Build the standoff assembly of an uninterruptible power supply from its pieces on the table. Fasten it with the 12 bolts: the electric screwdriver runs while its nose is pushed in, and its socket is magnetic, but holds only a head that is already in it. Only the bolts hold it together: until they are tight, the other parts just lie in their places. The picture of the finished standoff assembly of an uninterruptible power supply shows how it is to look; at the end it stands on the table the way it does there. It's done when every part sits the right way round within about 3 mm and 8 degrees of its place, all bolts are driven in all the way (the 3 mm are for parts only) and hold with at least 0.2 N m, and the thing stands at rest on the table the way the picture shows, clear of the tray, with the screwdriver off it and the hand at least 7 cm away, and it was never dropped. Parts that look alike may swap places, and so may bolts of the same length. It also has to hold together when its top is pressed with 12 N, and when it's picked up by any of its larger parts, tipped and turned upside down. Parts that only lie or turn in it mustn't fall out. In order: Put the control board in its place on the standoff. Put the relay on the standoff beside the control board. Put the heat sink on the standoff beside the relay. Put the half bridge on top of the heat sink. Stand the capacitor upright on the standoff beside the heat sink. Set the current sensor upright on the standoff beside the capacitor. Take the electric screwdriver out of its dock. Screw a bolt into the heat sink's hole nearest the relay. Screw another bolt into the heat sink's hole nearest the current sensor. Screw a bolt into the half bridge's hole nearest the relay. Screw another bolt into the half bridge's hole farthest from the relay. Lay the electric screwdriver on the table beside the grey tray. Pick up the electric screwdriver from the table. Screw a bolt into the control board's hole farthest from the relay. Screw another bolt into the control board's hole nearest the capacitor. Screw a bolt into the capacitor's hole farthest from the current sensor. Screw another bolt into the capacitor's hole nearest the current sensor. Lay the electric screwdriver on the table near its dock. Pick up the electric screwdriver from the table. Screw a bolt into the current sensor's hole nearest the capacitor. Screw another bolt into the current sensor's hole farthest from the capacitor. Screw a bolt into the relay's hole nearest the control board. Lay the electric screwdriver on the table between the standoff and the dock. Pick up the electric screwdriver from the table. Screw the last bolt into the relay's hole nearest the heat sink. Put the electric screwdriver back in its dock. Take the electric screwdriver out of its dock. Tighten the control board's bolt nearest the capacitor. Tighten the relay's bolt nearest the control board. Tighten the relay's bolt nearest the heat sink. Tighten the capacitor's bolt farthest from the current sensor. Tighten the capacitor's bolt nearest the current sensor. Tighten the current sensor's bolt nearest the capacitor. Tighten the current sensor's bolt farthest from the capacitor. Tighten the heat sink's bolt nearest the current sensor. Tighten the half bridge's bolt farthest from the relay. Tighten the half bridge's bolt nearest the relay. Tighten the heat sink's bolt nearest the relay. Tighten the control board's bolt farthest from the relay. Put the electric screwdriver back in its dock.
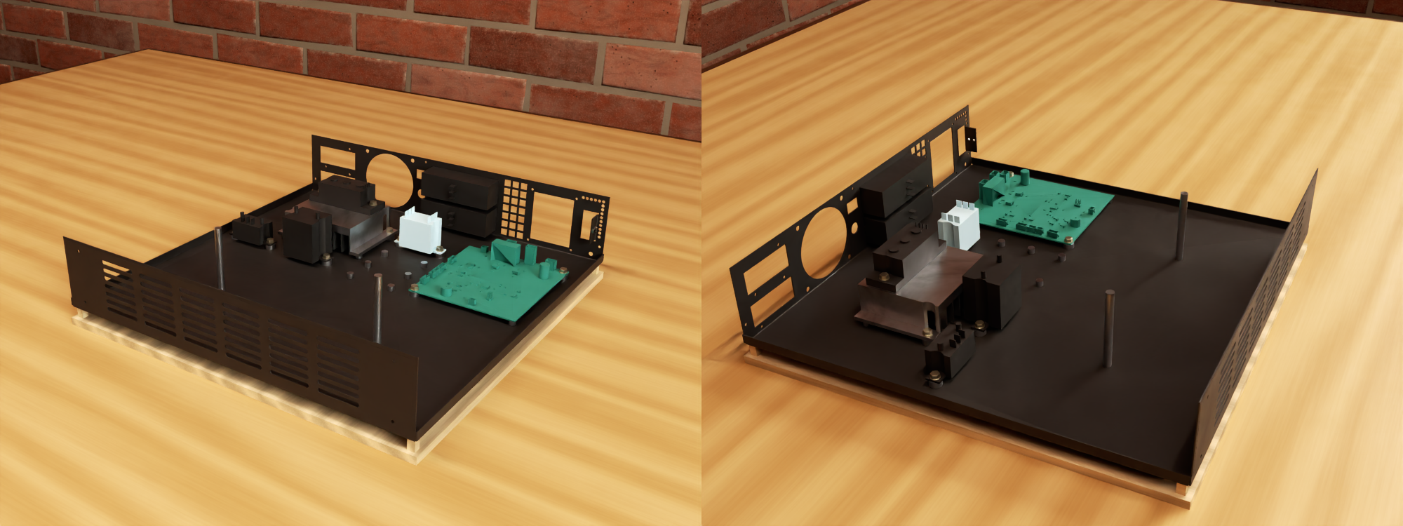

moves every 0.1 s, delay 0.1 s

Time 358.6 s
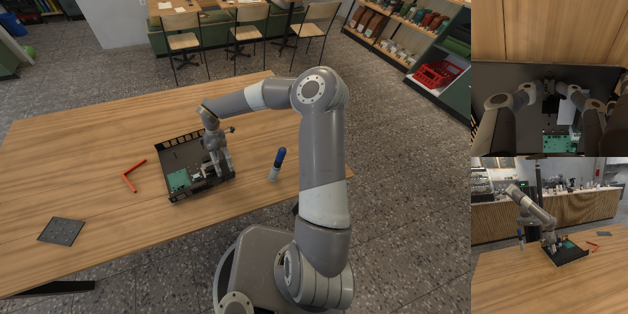C556 R478688382502600498540497408021t500477675i530623659m500521678r470621659e548569339 E512556

Rr500502498
hold
Ri500501499
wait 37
R500499500
R500496500
R500490500
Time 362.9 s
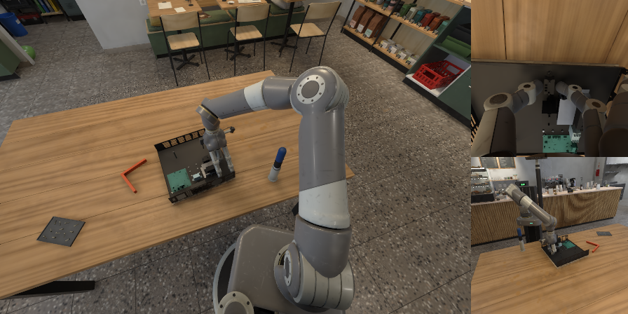C556 R478688382502600498540497408022t500476676i530623658m500521678r470624657e548569339 E512556

R500483500
R500477499
R500473500
R500475499
